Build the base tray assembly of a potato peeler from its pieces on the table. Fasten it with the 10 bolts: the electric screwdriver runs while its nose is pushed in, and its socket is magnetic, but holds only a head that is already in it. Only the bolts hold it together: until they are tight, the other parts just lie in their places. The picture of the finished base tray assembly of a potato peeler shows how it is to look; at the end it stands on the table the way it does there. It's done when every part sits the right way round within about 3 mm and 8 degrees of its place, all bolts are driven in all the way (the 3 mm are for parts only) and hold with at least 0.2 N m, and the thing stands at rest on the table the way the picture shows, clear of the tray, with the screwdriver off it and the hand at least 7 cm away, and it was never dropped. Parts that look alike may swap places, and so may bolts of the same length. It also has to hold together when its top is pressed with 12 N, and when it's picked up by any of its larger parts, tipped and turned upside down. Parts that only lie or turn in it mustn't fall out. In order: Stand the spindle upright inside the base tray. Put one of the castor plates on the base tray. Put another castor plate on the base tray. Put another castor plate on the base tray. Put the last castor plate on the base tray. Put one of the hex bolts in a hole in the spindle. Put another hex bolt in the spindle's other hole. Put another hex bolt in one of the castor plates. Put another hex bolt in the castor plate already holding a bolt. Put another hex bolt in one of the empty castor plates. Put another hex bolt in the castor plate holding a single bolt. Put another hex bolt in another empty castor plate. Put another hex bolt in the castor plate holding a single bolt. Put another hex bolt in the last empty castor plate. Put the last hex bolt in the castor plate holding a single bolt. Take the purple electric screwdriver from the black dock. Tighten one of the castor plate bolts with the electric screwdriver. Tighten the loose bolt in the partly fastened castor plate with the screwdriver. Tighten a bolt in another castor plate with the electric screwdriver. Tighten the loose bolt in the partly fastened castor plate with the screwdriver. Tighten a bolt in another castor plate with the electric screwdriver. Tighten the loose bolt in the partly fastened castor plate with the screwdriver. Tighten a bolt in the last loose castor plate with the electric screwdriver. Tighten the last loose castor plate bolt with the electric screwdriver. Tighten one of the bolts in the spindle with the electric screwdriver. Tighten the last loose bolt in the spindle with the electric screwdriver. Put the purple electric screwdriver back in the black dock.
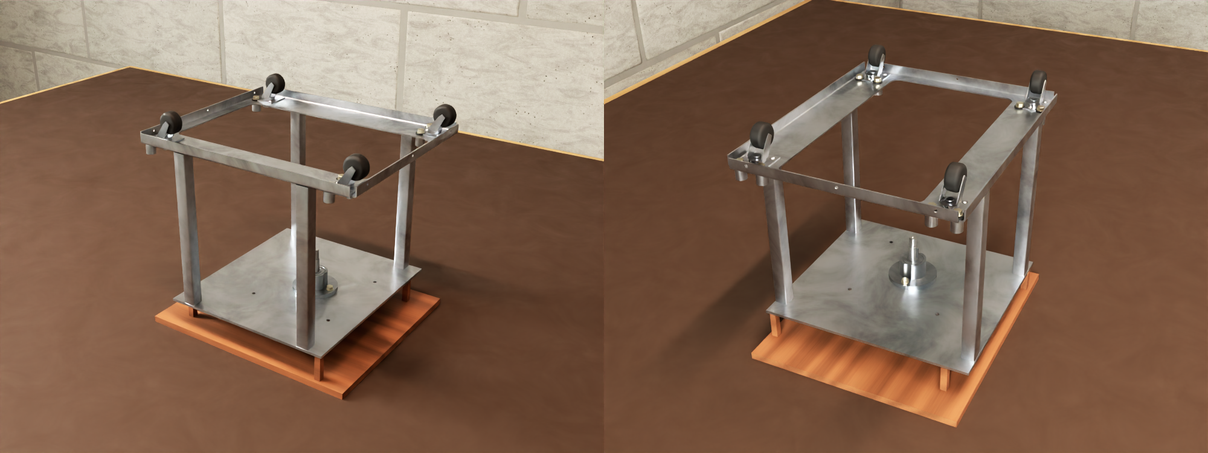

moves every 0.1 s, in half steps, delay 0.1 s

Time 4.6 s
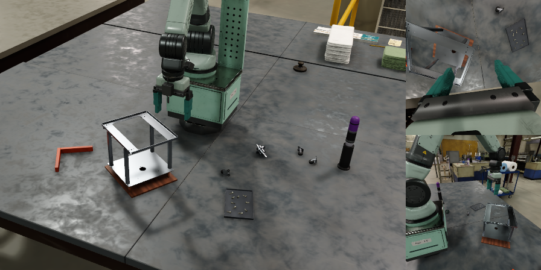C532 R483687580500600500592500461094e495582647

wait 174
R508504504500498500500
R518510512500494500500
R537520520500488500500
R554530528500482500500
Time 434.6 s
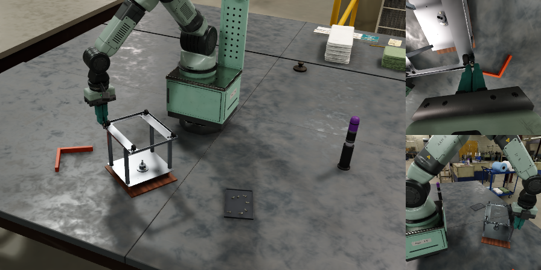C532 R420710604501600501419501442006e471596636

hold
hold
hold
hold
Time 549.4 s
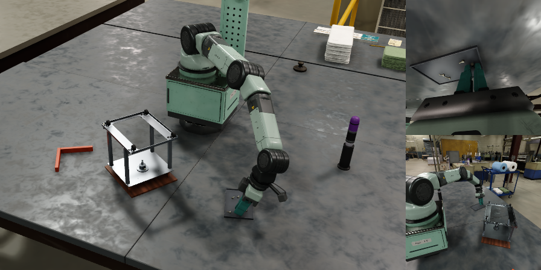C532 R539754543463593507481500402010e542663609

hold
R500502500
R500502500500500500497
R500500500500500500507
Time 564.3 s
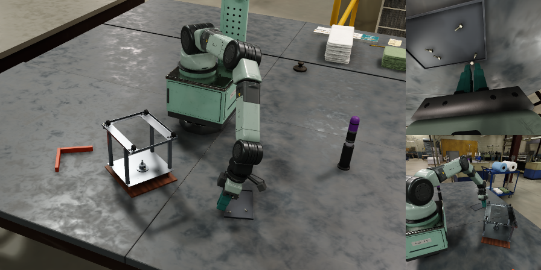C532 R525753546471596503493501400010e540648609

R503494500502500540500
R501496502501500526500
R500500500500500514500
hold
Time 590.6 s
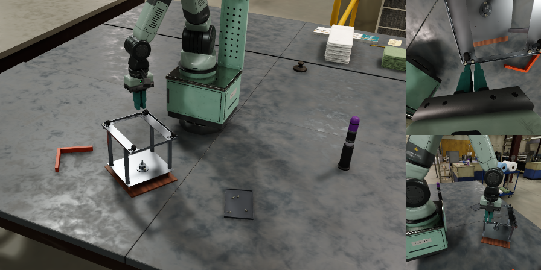C532 R451707626500600501419501442010e489581652

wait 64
R500494500
R502488499500498500500
R510478493500486500500
R518472487500470497500
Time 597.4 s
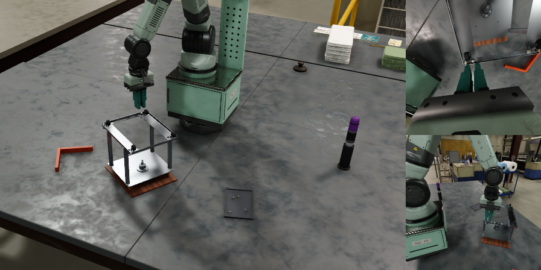C532 R451705626500600501420501441010e489580653

R529474479504448495500
R541480471505430494500
R549486465504418492500
R552492463503414490500
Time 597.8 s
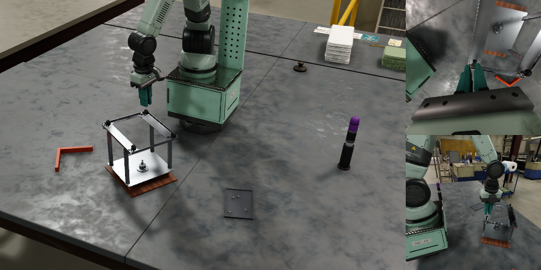C532 R457700622503600504445504417010e492578656

R555494460503410488500
R555496460503408488500
R555498460502408486500
R555498460501410484500
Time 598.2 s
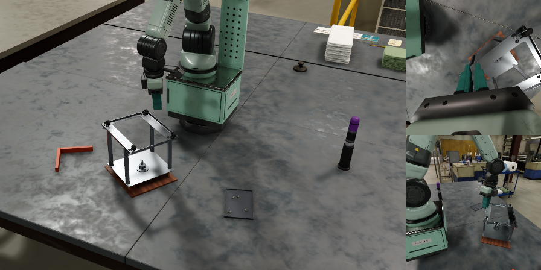C532 R468699613506599509507509401010e493579654

R555496460500410483500
R554498462497412482500
R554498462496412481500
R555498460498410480500
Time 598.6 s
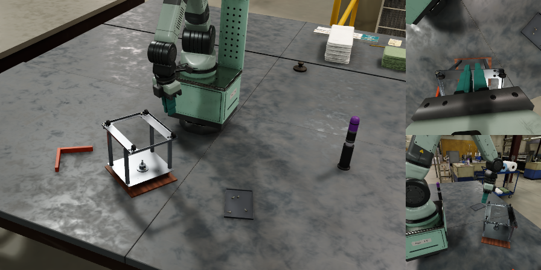C532 R480698605510598515567504426010e492581650

R554500459496410478500
R554502462495410476500
R554510462495412476500
R554520462494414477500
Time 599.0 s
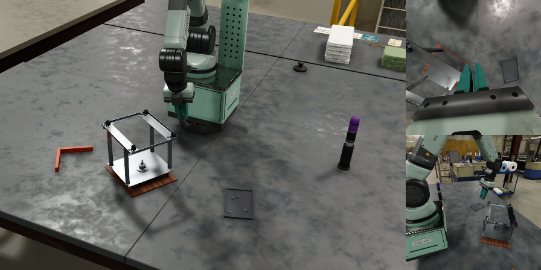C532 R491698597514597520598489483010e490585644

R555536463493416473500
R555550463492416471500
R553562464492416471500
R554568462489414471500
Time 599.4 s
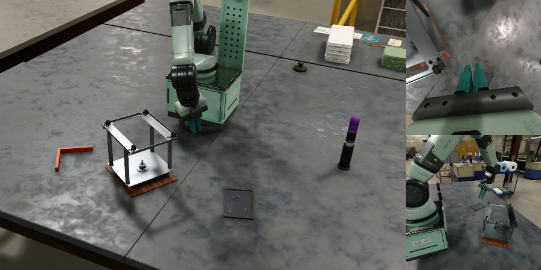C532 R504706588518595527581470550010e487593633

R554570462488416469500
R552568463488420469500
R553570464490420468500
R553570464487420468500
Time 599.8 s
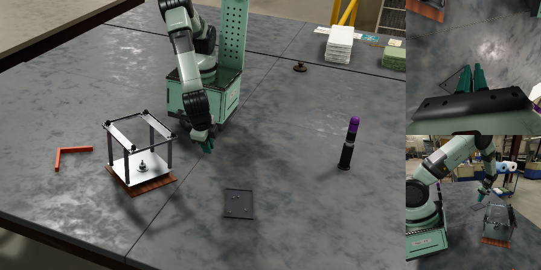C532 R515721580521592532529463588010e483609619

R552570463486420466500
R554570462484420464500
R552568463486422463500
R553568464486424463500
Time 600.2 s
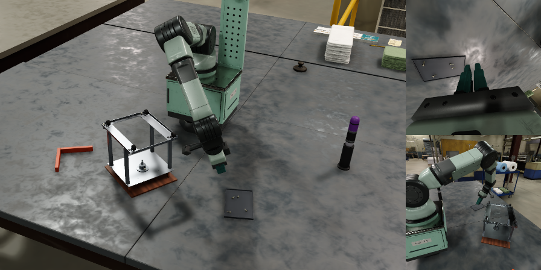C532 R526736572525590537466472590010e482630608

R546564467486432466500
R543558471485438469500
R531542478487452475500
R523528484492468481500
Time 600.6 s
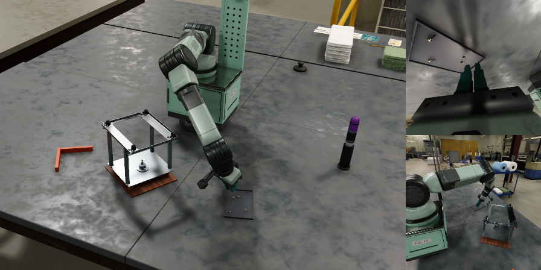C532 R536749565527587541424493565010e486651602

R511516492496484491500
R505506497
hold
R500500500500500500500
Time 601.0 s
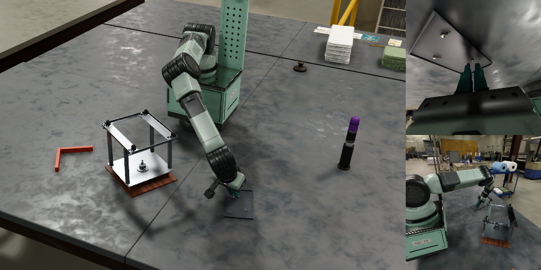C532 R538751564528587542417500556010e489658601

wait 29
R497504500500496500500
R494508499500494500500
R497510500
R500510500500498500500
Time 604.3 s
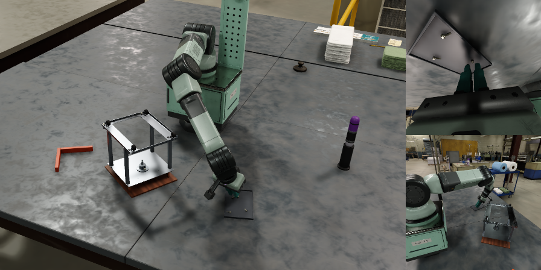C532 R537752564527587542416500554010e489659601

R500508500
hold
R500502500
R500502500
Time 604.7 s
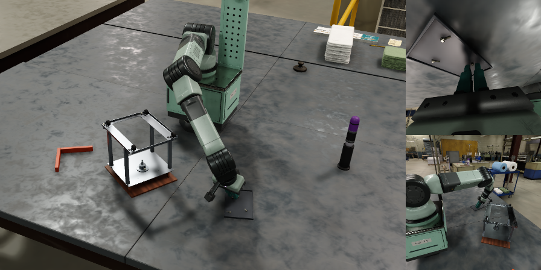C532 R537754564526587543415500553010e490660601

hold
R500502500500500500497
hold
hold
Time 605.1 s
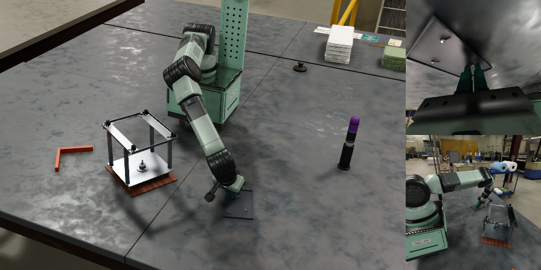C532 R537754564526587543415500553010e490661601

hold
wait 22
R499496498498502501500
R499490498500504503500
R500484493501516509500
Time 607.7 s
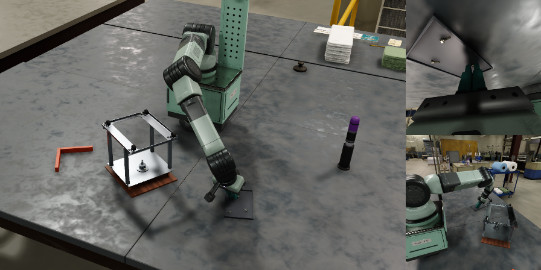C532 R537754564526587542415500553007e490660601

R502484489504530517500
R502488479507548527500
R502490472508564536500
R501494467508574539500
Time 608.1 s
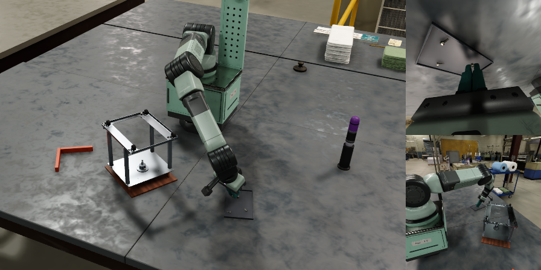C532 R537751561524589539429489570007e492656601

R499498464508578539500
R497502465507580537500
R497504465506580535500
R496502464504584536500
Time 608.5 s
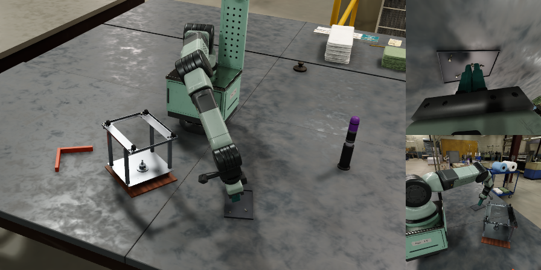C532 R537750555520592533475472593007e500654600

R493504463503584535500
R492504464500584532500
R492504464499586530500
R490502463499588530500
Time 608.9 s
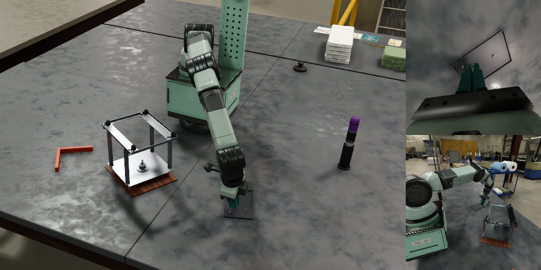C532 R536751546513596525546472584007e507655600

R487504465498588528500
R486504466494588526500
R488506469494586522500
R489508474494576519500
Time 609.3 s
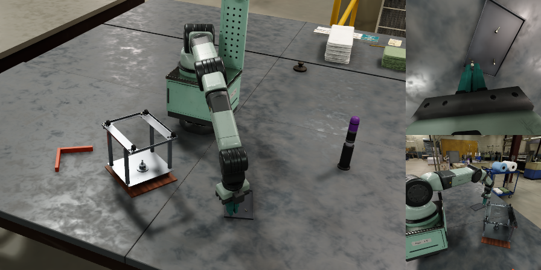C532 R534752540506598518588486546007e513658601

R490510480496558515500
R493508487497538510500
R497506495498520504500
R498502497
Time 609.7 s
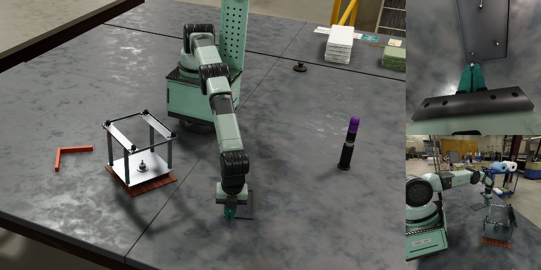C532 R531754535501599512600500496007e516663601

R499500498498502501500
hold
hold
hold
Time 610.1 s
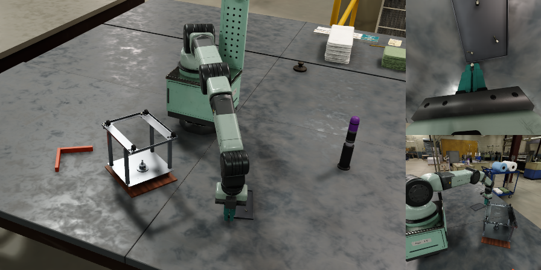C532 R531754534500599511600500492007e516662601

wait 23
R500502500
R501504502501500502500
R501506502
R501504502501500502500
hold
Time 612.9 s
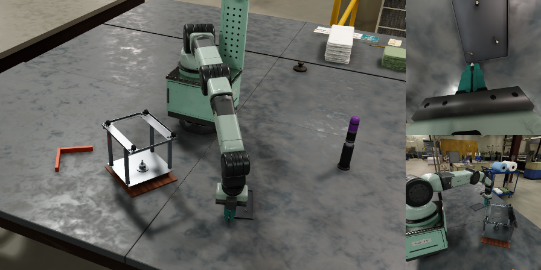C532 R531754534500599512600501493007e517664601

R500502500
hold
R500504500
hold
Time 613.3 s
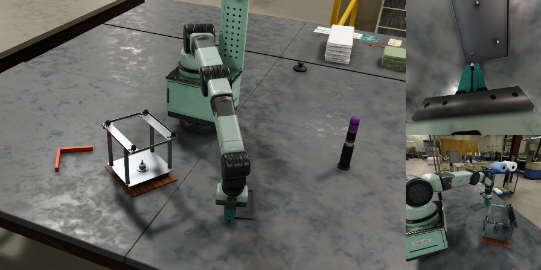C532 R531755534499599512600502492007e517664601

hold
R500500500
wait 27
R500500500500500500503
hold
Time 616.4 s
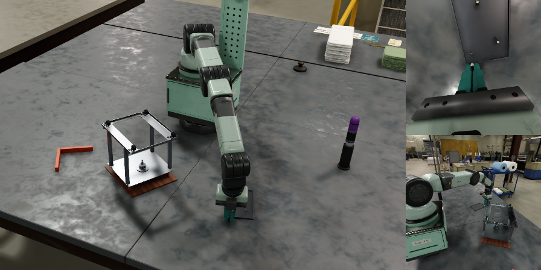C532 R531755535499599512600502492007e517665601

hold
hold
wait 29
R500498500497500500500
R500498500493500500500
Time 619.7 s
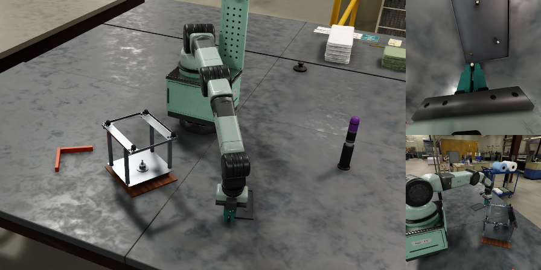C532 R531755535499599512600502492009e517665601

R499496498484500502500
R499494498472500503500
R500490500458500503500
R501490502446500504500
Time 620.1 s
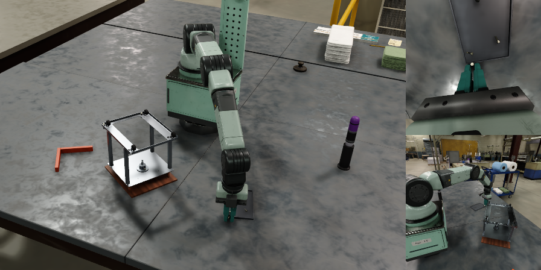C532 R531755534498600500600502492009e517653602

R501490502439500504500
R500492503441498503500
R500492503448498503500
R501494502455500503500
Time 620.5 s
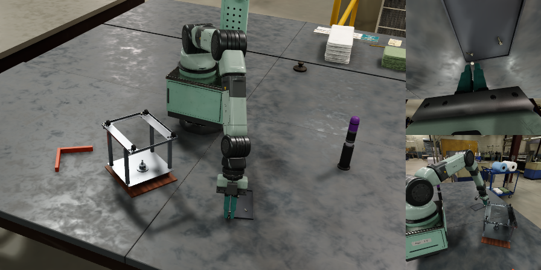C532 R531753535496592461600501492009e528635608

R500494500467500502500
R500496500478500501500
R500498500488500501500
hold
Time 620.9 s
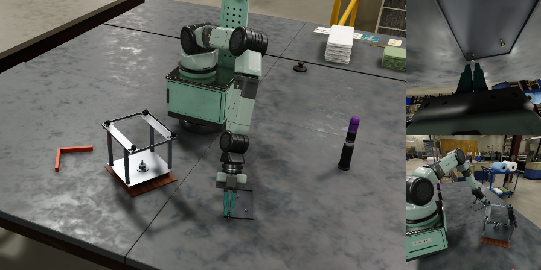C532 R531752535495579439600500492009e543636614

hold
hold
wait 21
R500502500
R503504500499498498500
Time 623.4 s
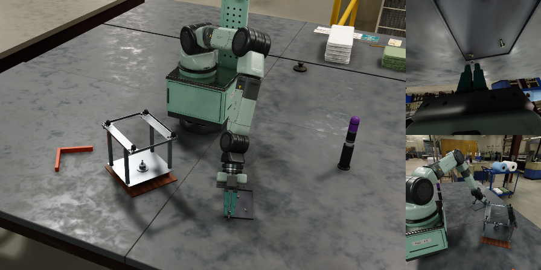C532 R531752535495578438600501492009e545637614

R503506500
hold
R500502500
R500502500
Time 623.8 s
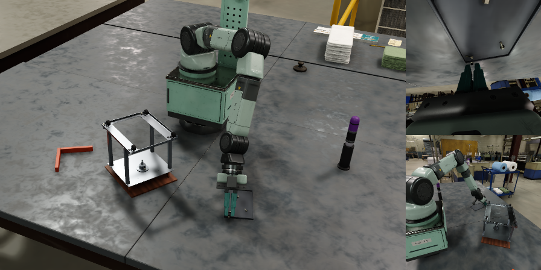C532 R531753535496578437600500493009e544638614

hold
R500502500
hold
R500502500500500500497
hold
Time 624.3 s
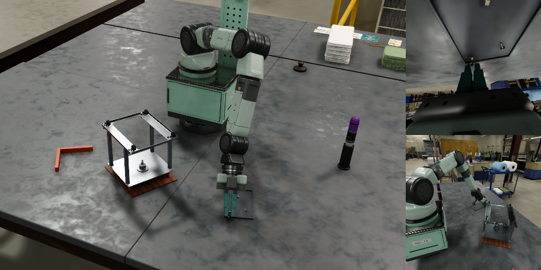C532 R531753535496578437600500493009e544638614

hold
hold
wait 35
R498496501
R497488502502502499500
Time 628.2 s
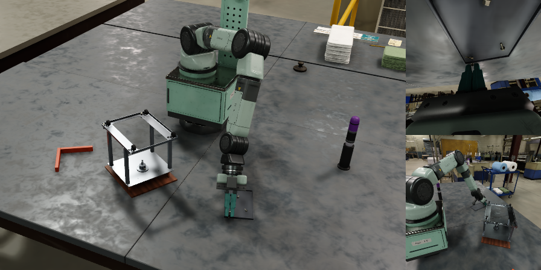C532 R531753535496578437600500493006e545638614

R487476507503508493500
R475466510505516489500
R459456515508528480500
R446448521512538472500
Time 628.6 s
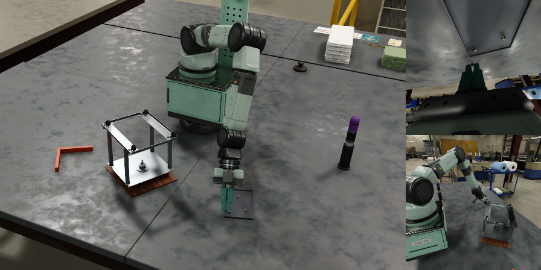C532 R528748537495580440599494485006e541633614

R433442526514546468500
R424442528514552465500
R424442528516556464500
R423442526517556466500
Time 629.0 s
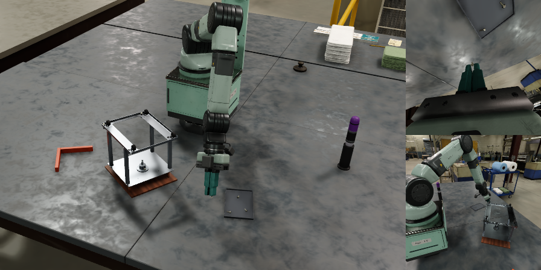C532 R513736542496586449584475451006e522617614

R421440527517558468500
R419440528516560471500
R423442530516558474500
R421440530517560476500e450460533
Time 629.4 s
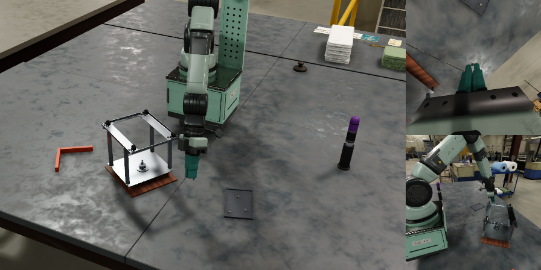C532 R497723548497592461548467419006e505605620

R421440530517560476500
R421440527516562478500
R420440525516564481500
R423444526517562483500
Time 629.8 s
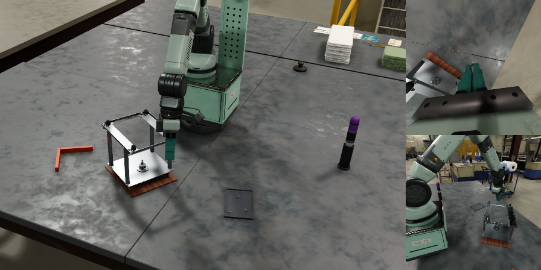C532 R480710555498596473502473404006e496598627

R418448529518566484500
R416456531518568487500
R413470530520570490500
R414488532519568492500
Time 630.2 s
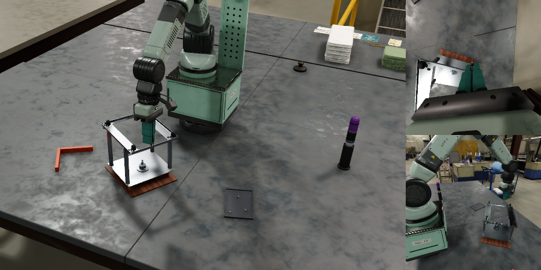C532 R463700561499599487454488412006e493595630

R425508529515562494500
R440524523515550497500
R462532512510532497500
R476534507504518499500
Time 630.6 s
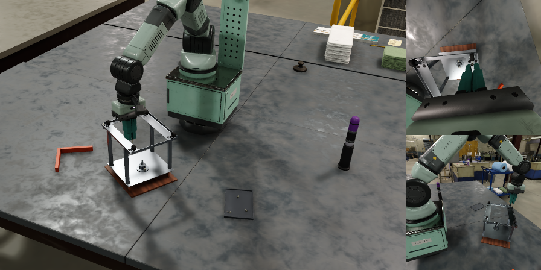C532 R449702566500600499422499438006e490600625

R491526504501508502500
R498518501
hold
R500502500
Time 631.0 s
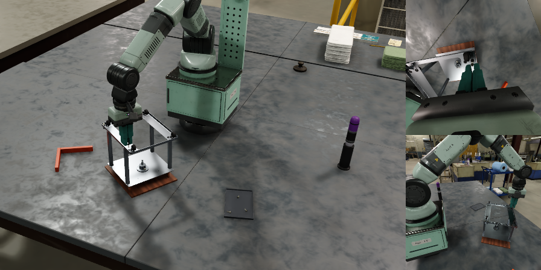C532 R447707567500600500418500442006e488604622

hold
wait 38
R500504500
R500508500
R500508500
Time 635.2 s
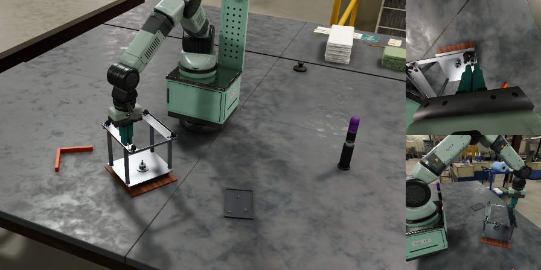C532 R447707567500600500419500442006e488604622

R500506500
hold
R500502500
R500502500
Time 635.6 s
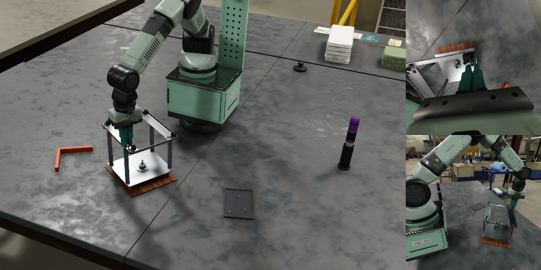C532 R447709567500600500419500442006e488605622

hold
R500502500
R500502500
R500502500
R500502500
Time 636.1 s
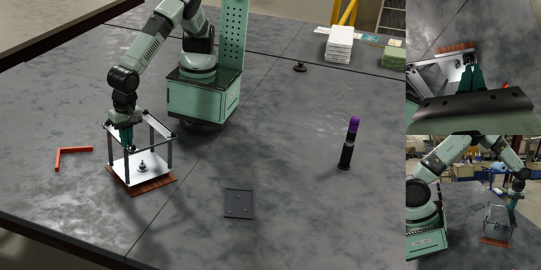C532 R447709567500600500419500442006e488605621

R500502500
R500502500
R500502500
R500502500
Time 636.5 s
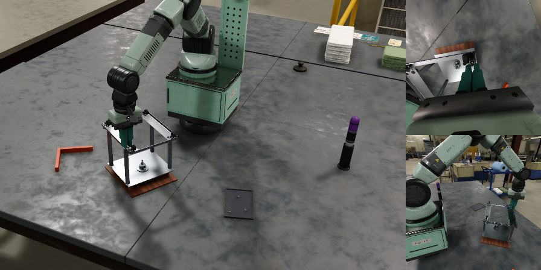C532 R447710567500600500419500442006e488605621

hold
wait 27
R500502500
hold
hold
